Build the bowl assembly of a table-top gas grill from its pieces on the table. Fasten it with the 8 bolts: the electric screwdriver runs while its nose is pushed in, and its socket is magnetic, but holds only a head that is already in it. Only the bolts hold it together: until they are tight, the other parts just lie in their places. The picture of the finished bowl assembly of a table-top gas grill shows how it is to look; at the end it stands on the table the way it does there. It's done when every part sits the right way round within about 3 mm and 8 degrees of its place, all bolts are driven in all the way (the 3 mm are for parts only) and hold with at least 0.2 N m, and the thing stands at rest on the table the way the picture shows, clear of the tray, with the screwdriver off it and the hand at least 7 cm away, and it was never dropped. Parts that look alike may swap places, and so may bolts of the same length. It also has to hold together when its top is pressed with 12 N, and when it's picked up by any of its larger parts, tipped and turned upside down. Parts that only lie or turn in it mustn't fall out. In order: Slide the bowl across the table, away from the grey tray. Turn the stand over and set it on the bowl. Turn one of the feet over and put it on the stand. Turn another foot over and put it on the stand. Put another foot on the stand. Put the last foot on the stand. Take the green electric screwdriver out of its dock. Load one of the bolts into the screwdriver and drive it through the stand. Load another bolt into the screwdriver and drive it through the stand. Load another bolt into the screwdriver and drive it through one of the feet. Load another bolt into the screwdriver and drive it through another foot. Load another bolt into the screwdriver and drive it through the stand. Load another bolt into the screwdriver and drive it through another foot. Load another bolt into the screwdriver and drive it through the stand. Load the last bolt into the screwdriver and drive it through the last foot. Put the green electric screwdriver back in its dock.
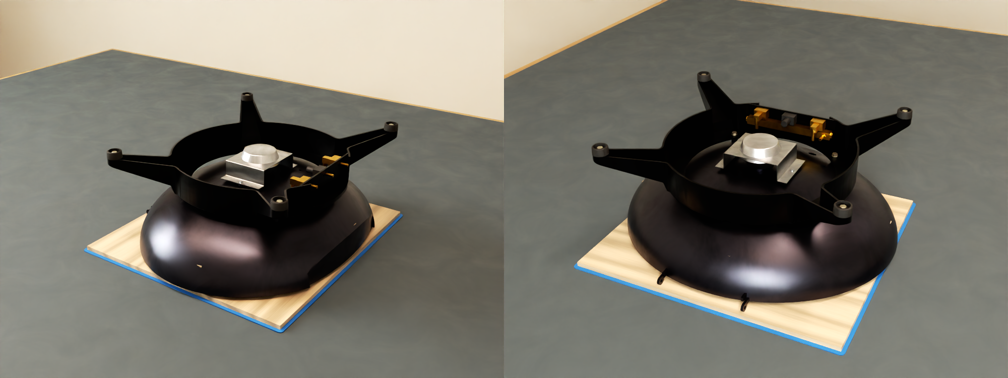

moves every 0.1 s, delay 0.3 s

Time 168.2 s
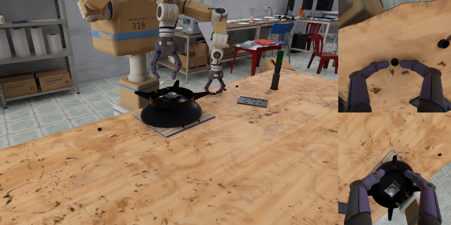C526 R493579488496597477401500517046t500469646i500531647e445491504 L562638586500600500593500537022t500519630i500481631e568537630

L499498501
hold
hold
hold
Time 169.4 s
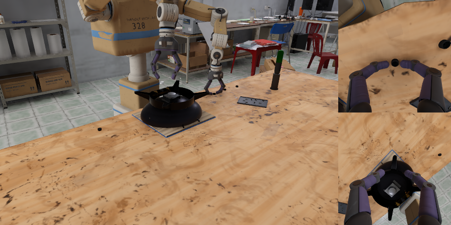C526 R493579488496597477401500517046t500469646i500531647e445491504 L562639586500600500593500537022t500519630i500481630e568537630

Lt500501500i500501500
Li500501499
Lt500501499
Lt500499500i500502500
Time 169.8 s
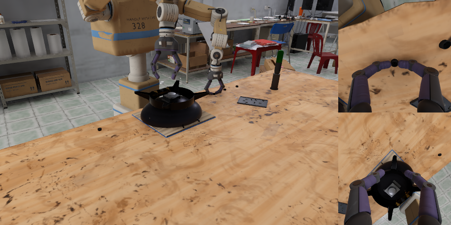C526 R493579488496597477401500517046t500469646i500531647e445491504 L562639586500600500593500537013t500515630i500485631e568538630

L499499501t500499500i500502500
hold
hold
hold
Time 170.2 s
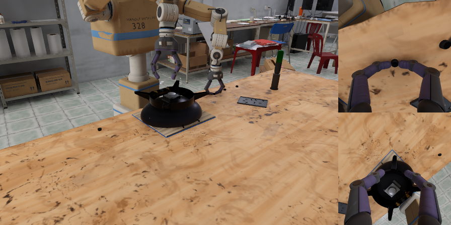C526 R493579488496597478401500517046t500469646i500531647e445491504 L562639586500600500593500537014t500516630i500485630e568538630

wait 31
L499498501
L499495501
L499491501
L499484500
L497477499500501500500
L493471497499503500500
L488466496499505501500
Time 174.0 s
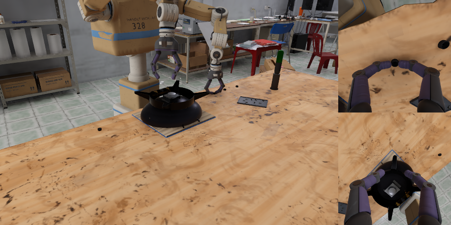C526 R493579488496597477401500517046t500469646i500531647e445491504 L562638586500600500593500537014t500516630i500486630e569537630

L480463493499508501500
L472463489498511501500i500502499
L467465485498513501500
L465466483497514501500e492474481
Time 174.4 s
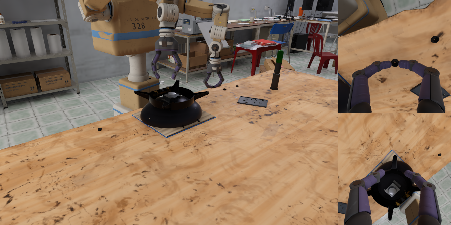C526 R493579488496597477401500517046t500469646i500531647e445491504 L560628585500600499594500534013t500516630i500486630e570531631

L464468482497515501500
L463470483497516501500e487475479
L463473483497515501500
L462476482496515501500
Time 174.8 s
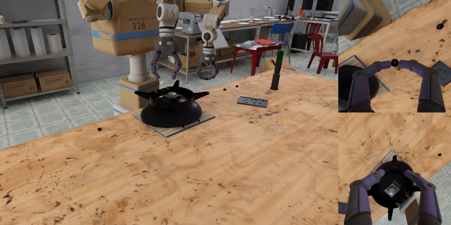C526 R493579488496597477402500517046t500469646i500531647e445491504 L547613579499600495599502517013t500516630i500486630e569522627

L462481482496515501500
L464483483496515500500
L464487483496515500500
L463491483496516500500
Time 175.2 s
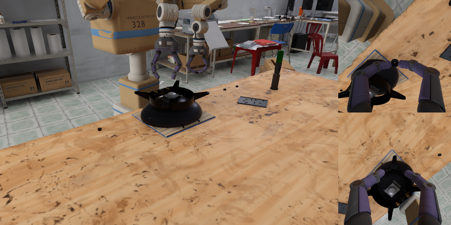C526 R493579488496597477402500517046t500469646i500531647e446491504 L532602572496600491600503495013t500516630i500486630e563513618

L466497484496514500500
L471504488497512500500
L479511492497508500500
L486515495498505500500
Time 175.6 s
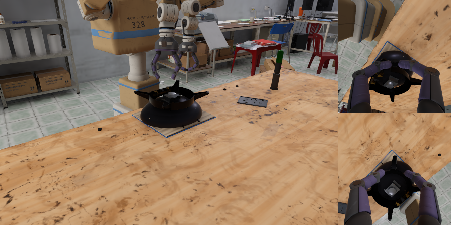C526 R492579488496597477401500517046t500469646i500531647e446491504 L517597564494599487596502473013t500516630i500486630e556511610

L493515499499503500500e495508495
L498511500
L500506501
hold
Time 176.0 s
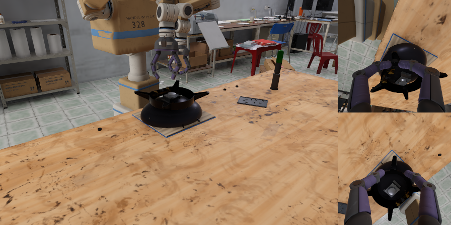C526 R492579488496597478401500517046t500469646i500531647e446491504 L508601560492599485592501461013t500516630i500486630e550514604

hold
L500499502
hold
hold
